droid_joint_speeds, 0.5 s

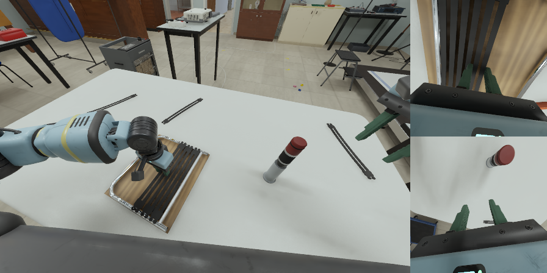R joints 153 69 -100 121 -69 102 -57, 399 -329 287, 0 0 -100, 94 35 0, 46. L joints 104 46 -90 120 75 -85 53, 425 186 34, 0 0 -100, 35 94 0, 27. Torso joints 372. Base. Head 5 50. Camera 204 7 510, 64 5 -76, 8 -100 0

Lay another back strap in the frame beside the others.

[0.00, 0.00, 0.00, 0.00, 0.00, 0.00, 0.00, 0.58, 0.03, 0.01, 0.03, 0.02, 0.04, -0.03, 0.01, 0.61, 0.000, 0.000, 0.000, 0.000, 0.00, 0.00]
